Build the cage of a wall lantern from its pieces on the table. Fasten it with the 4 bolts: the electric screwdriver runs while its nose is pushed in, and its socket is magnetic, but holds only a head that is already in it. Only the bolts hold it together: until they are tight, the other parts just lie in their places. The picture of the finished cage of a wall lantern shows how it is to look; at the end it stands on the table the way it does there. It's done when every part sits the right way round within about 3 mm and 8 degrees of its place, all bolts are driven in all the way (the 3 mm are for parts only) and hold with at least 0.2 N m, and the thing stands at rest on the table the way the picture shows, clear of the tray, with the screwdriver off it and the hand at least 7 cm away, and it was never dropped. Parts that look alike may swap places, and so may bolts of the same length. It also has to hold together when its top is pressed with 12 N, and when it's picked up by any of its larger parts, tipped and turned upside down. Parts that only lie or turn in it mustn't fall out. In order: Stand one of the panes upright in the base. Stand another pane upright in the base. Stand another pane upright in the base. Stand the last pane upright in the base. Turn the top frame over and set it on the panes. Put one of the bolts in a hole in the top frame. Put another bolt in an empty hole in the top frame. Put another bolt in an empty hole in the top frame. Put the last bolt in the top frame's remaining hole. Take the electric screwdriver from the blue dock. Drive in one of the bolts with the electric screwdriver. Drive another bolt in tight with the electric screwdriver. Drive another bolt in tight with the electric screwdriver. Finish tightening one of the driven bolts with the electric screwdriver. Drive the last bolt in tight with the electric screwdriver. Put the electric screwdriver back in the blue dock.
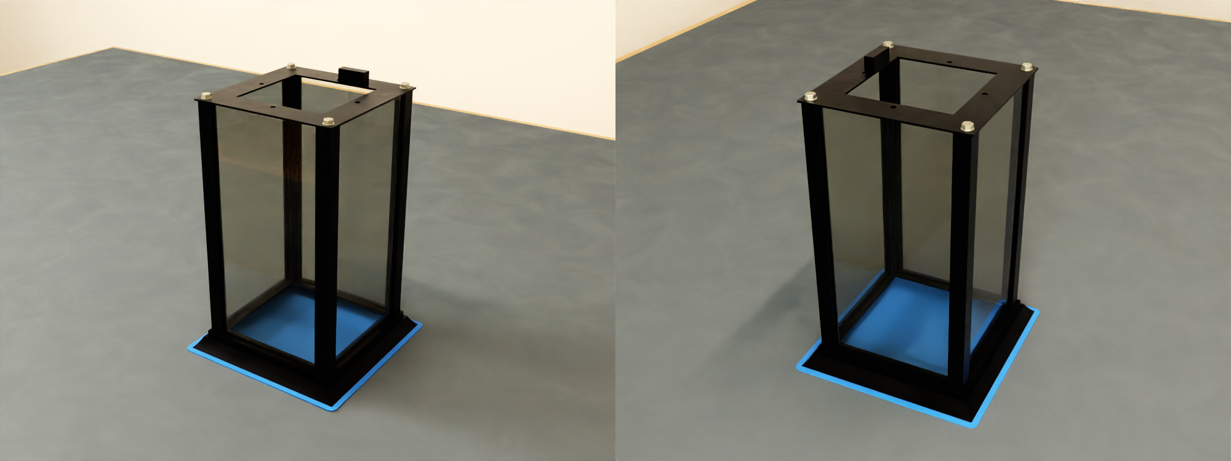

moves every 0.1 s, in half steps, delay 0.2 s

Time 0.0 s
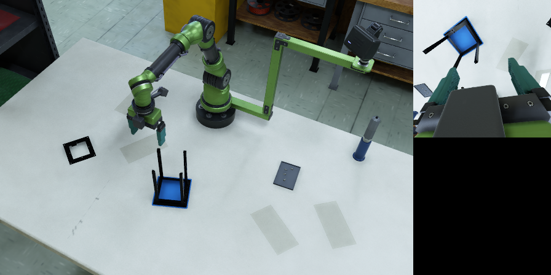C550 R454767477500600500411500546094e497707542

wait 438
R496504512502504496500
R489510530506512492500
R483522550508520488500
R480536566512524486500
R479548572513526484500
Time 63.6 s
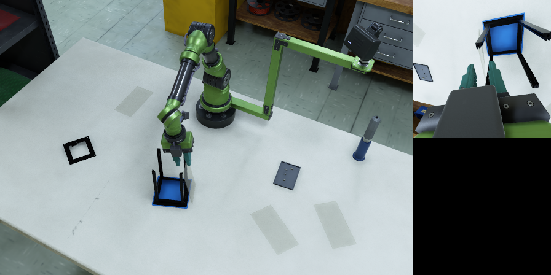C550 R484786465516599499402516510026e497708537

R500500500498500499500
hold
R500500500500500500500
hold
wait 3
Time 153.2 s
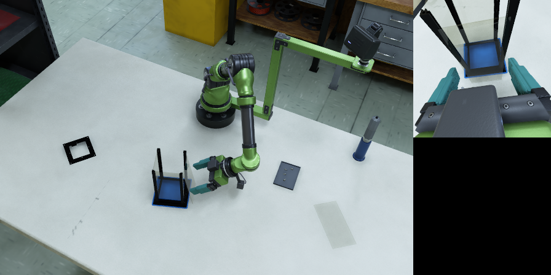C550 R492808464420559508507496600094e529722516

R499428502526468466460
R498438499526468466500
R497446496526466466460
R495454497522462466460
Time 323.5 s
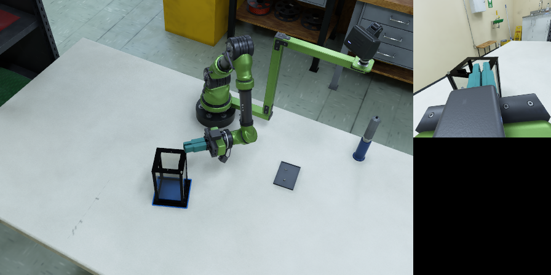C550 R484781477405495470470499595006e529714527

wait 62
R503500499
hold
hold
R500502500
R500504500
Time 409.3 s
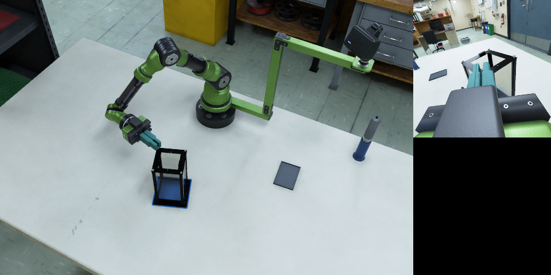C550 R461781479574500433433500426006e469724533

hold
hold
hold
hold
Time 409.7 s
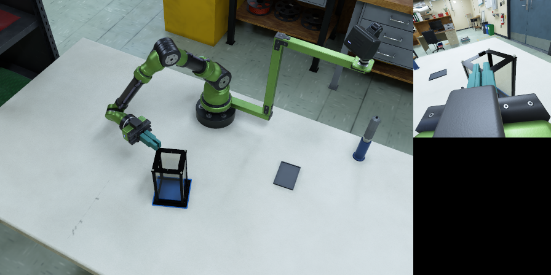C550 R461782479574500433433500426010e469724533

R500494500
R499478502
R501460507498500504500
R507444517495496511500
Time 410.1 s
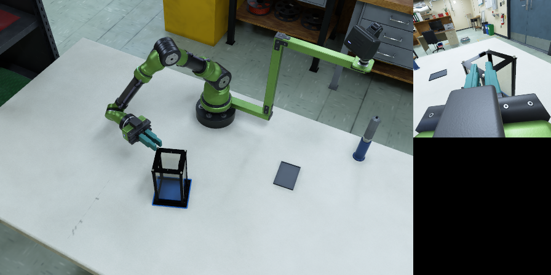C550 R461780479574500433433500426014e469724533

R523442521489490517500
R549458518481484524500
R565472513476482528540
R568480508477484527540
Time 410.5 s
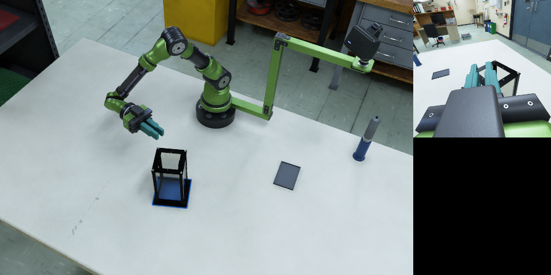C550 R465769483577504436437488423014e475717539

R563484505478486520540
R562486507477484518540
R563488508477484519537
R562490507477486518500
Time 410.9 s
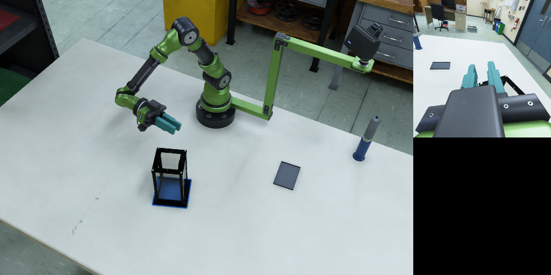C550 R479765484583508445451464421030e484710543

R562492507477484518500
R560496506476484517500
R558496505475484514500
R559492503475484514500
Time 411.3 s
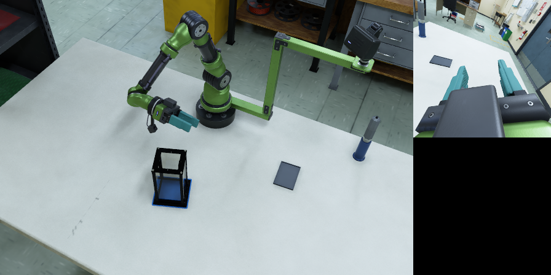C550 R493763486588512453467444424060e491707547

R562492502475484514500
R560494502473484513500
R562496502471482512500
R563498501471482512500
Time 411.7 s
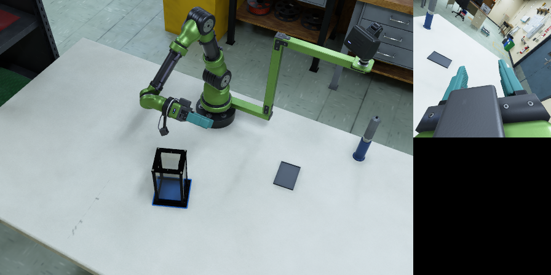C550 R507762486592513462483427434060e497705550

R563500503473484513500
R563502505472484510500
R563502505473484509500
R563502505473484509500
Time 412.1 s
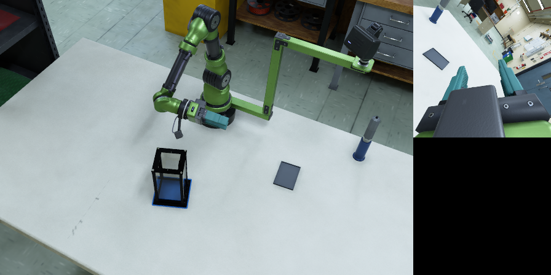C550 R521761487595515471498413450060e501703552

R562500507470482510500
R562502507470482510500
R562504507471484508500
R563506505470482507500
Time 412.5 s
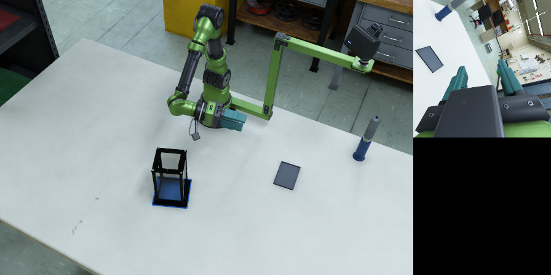C550 R535762488597516481510405471060e505703553

R563508505470482507500
R563510505470482507500
R563512508470482507500
R565512509469482504500
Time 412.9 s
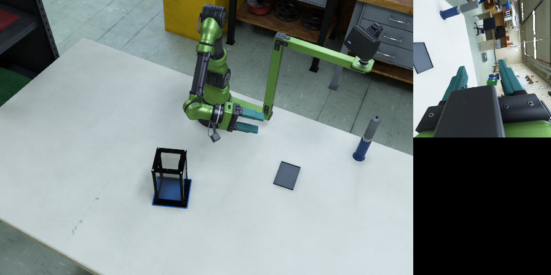C550 R549763489598518490518402495060e507702553

R568514508469480504500
R568516508466480505500
R567516510466480505500
R570516513467480503500
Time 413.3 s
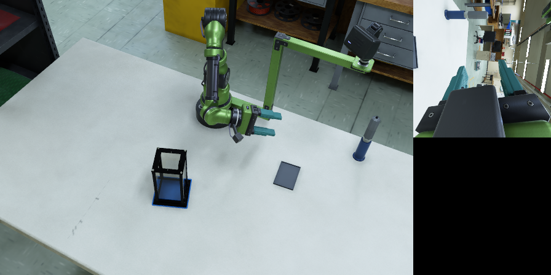C550 R564766490598521500521405522060e509703550

R573516515465480502500
R576518514463480501500
R579518513463480501500
R580520514463480501500
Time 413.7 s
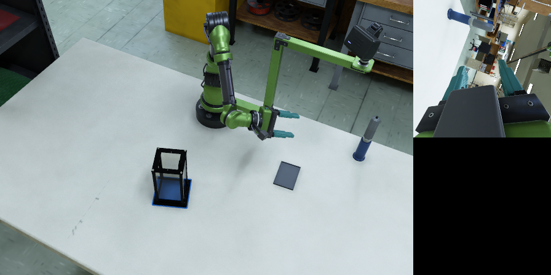C550 R580770493596525509517415550060e510704545

R580522514463480501500
R580524519462480500500
R581526521459480501500
R583524522457480500500
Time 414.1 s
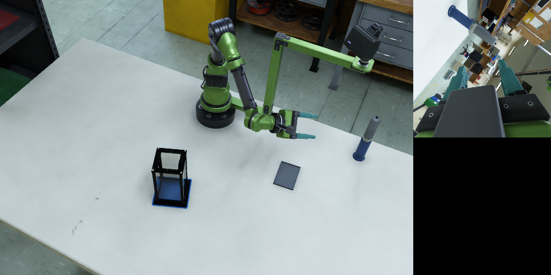C550 R598774496594530517508433574060e514706538

R584524521458478499500
R587526522458478499500
R588526521456480498500
R586526517454480497500
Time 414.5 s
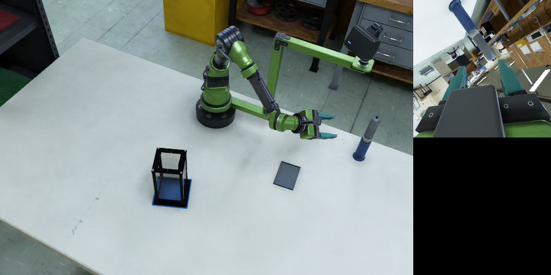C550 R614779501591535522495456590060e520710531

R582526515457482496500
R578524515463486497500
R568522512474490498500
R552520509487496498500
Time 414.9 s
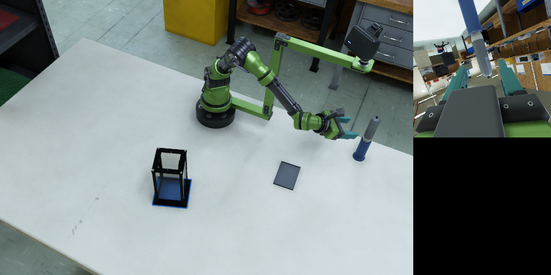C550 R636786505588541523478492597060e529716524

R533514506
R515506501
hold
hold
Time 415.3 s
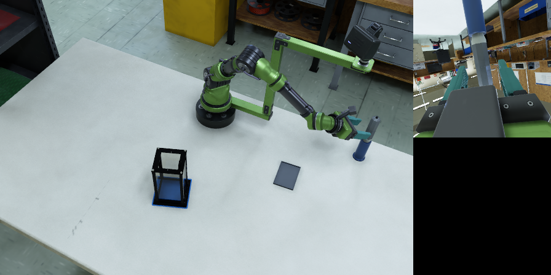C550 R646789507588542523475500597060e537721521

hold
R498500499
hold
R502502501500500500491
R513508505
R529516510
R539520511e524526483
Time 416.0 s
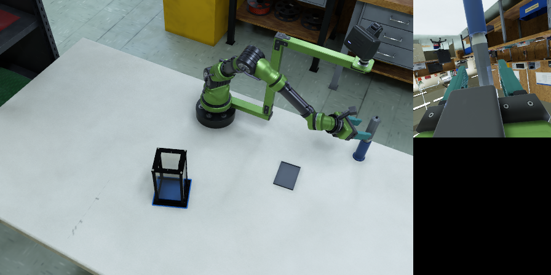C550 R646789507588542522475500597060e537721520

R542518510
R536514509e518526482
R526512507
R515508501e505516487
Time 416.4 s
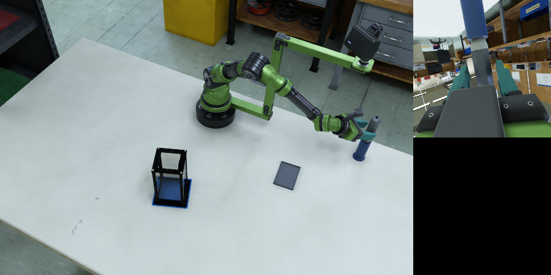C550 R654793509588542522475500597051e542726518

R510504503
hold
hold
hold
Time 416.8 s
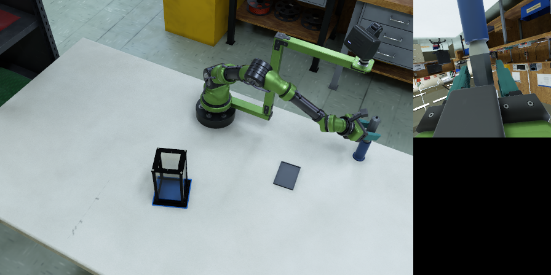C550 R658795510588542522475500597051e544730515

R500498500500500500460
R500500500500500500460
R500500500500500500460
hold
R500500500500500500460
R500500500500500500490
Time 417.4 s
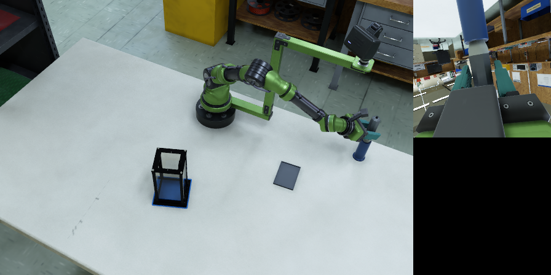C550 R658795510588542522475500597038e544730515

R500500500500500500490
R500500500500500500490
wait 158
R500494500
R500482500
R500462500e492482512
R501440503e486476515
R502424501
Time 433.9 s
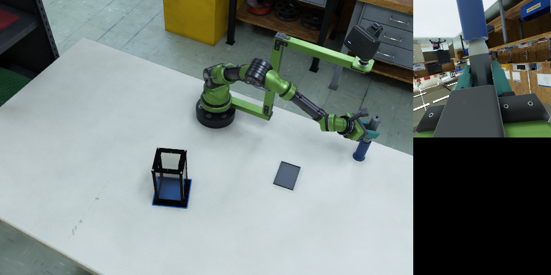C550 R658794510588542522475500597037e544729516

R502414501e484466530
R499410502
R497410496e483470529
R486422484500504500500
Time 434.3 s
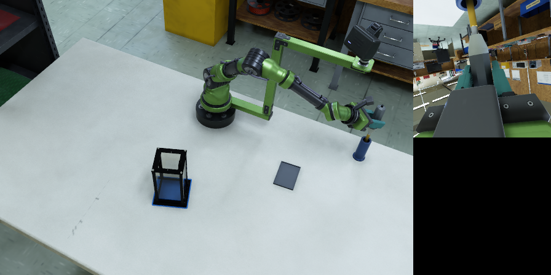C550 R658779511588542522475500597037e541722521

R461450453500514500500
R440474433500520500500
R430482426499522502500
R427484427499524502500
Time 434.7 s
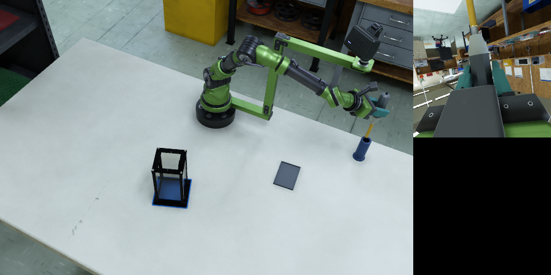C550 R656763508588543520478500598037e536716527

R425486428500524500500
R420488432502524501500
R414486440501524503500
R414486444499524502500
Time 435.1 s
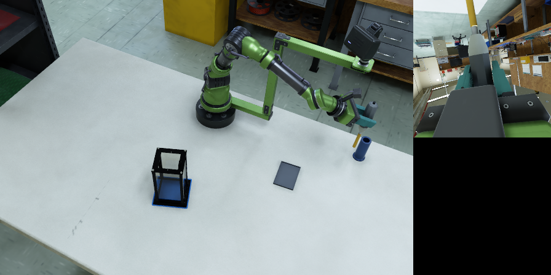C550 R638759490590543502498500600037e526710532

R413490446499524502500
R412490448501526503500
R408488451502526501500
R407486454500526500500
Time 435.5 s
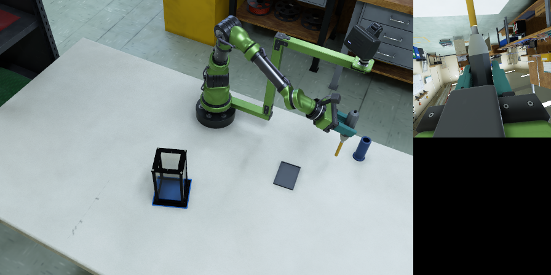C550 R618757478588545485516500599037e519706541

R405482453500526500500
R407482459500524500500
R404486464499526502500
R400486471499526502500
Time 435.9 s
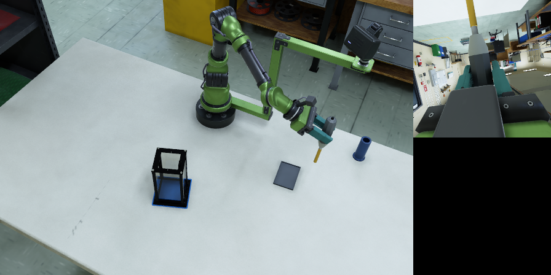C550 R598754467583545468536500593037e515703550

R397482476500526500500
R398482479500528500500
R399486482500528500500
R402488485500528500500
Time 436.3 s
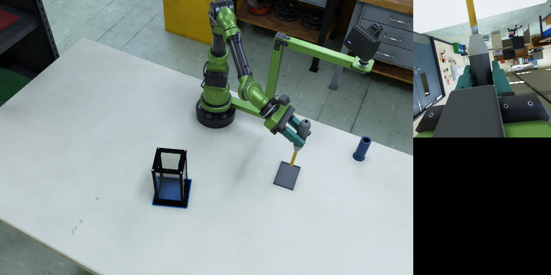C550 R575750461575545452554500584037e514701560

R403486488500528500500
R401486492500528500500
R401488496500528500500
R400486502500528500500
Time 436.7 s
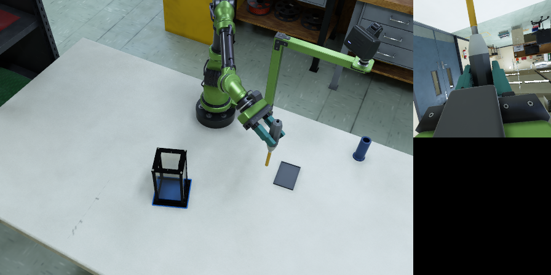C550 R553747458563545437571500571037e516701569

R395482511500530500500
R392482517498530499500
R394482518498530499500
R395484520498530499500
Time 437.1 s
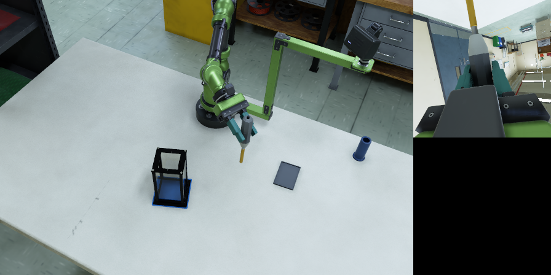C550 R531744459548545425584500553037e518702576

R397482526498532499500
R398482533498532499500
R399480538498532499500
R408484538497532501500
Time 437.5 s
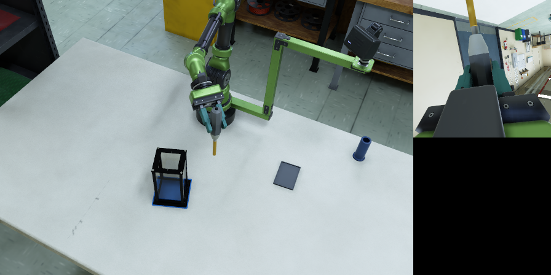C550 R507741464529544415595500532037e522703583

R422494534497528501500
R442508524500520500500
R471520512500510500500
R494528504500504500500
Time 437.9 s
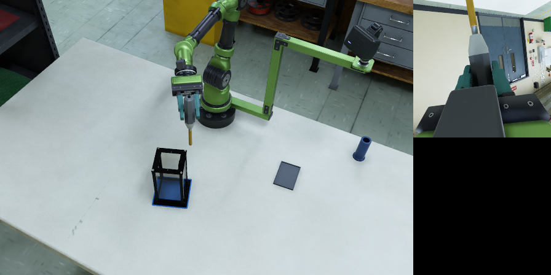C550 R487738472509542410600500510037e527705587

R503528499
R503522499
R501514498
R501506498
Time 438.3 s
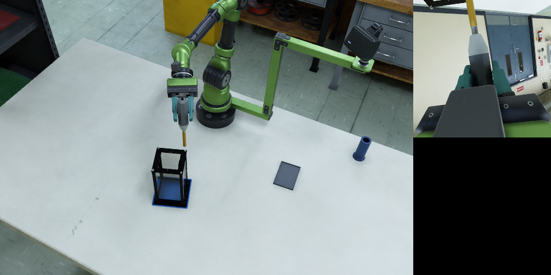C550 R484744474504542410600500505037e527705587

hold
hold
R502498501
hold
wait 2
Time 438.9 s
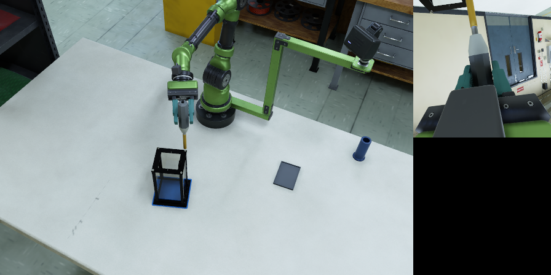C550 R484746473504543410600500505037e527705587

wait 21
R501500498
R502502496
hold
hold
R500500500
hold
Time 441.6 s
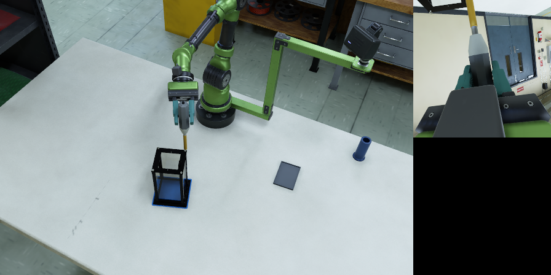C550 R484746473504543410600500505037e526705586

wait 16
R500502500
R497504501
hold
R499502497
R501504498
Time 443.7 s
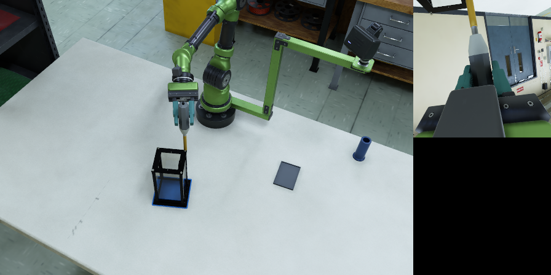C550 R484747473504543410600500505037e526705586

R500504500
hold
hold
R502500501
